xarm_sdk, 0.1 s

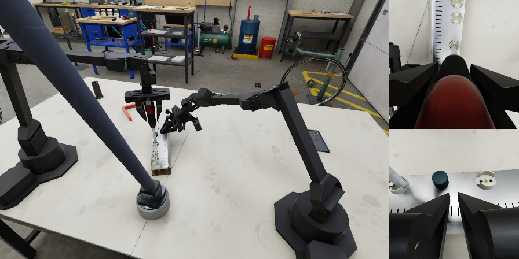R 306 88 52, -27 65 -71, 92 38 0, 8. L 236 95 164, -1 -2 -100, -40 92 -1, 35. Camera -310 -211 571, 77 20 -60, 26 -97 1
right.set_servo_cartesian([305.6, 88.1, 52.0, 179.7, -44.9, 112.8])
right.set_gripper_position(108)
left.set_servo_cartesian([235.8, 94.8, 164.0, -179.2, -1.1, -156.4])
left.set_gripper_position(446)

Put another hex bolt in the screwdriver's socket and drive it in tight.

right.set_servo_cartesian([305.6, 87.9, 52.1, 179.8, -44.9, 112.8])
right.set_gripper_position(106)
left.set_servo_cartesian([235.8, 94.8, 163.8, -179.2, -1.2, -156.4])
left.set_gripper_position(303)
